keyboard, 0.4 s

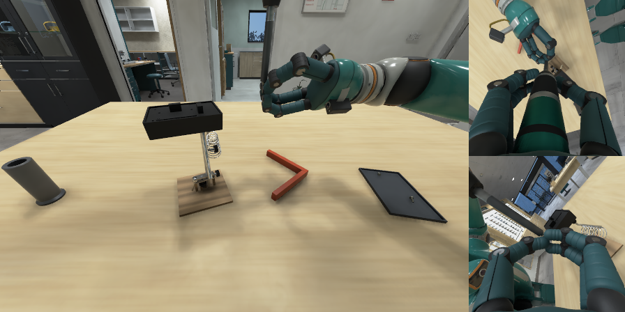R 42 58 261, -100 4 -9, -3 76 65, 0, tips 0 -5 129, 12 4 130, -12 4 130. L 45 -72 265, 1 100 -1, -50 0 -86, 23, tips 0 20 144, 12 -20 146, -12 -21 146. Base. Head 0 35. Camera 283, 0 58 82, 100 0 0

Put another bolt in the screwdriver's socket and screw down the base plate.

L> a1 f1 x15
